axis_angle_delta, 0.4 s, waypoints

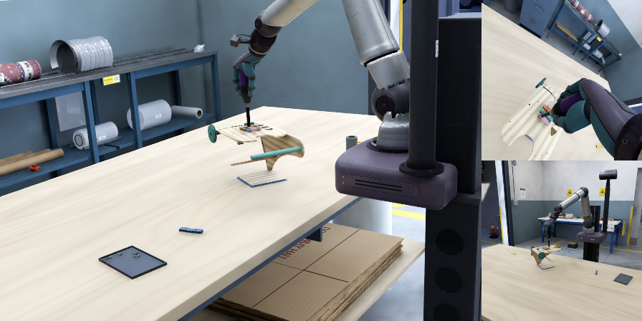R 613 -145 294, 0 -2 -100, 96 -29 1, 26, tips 14 25 124, 20 66 125, 4 66 125, -12 61 122, -28 62 109. Base. Camera -511 1321 622, 60 -75 -28, -79 -60 -6

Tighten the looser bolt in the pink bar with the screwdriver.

position: 0.1 0.0 -0.8; gripper: 1.1; thumb: 0.3 3.4 -1.4; index: 0.0 -2.0 -0.7; middle: 0.1 -1.1 -0.5; ring: 0.0 0.0 0.0; little: 0.0 0.0 0.0
